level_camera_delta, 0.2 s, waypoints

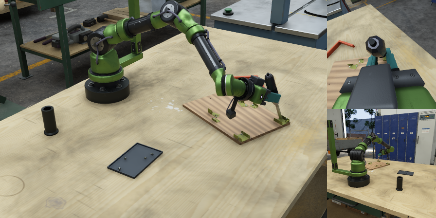R 332 631 1222, 76 42 49, 54 0 -84, 28. Camera 1503, -1 48 88, 100 2 0

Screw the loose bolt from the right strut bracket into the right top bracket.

R500492499499500502472
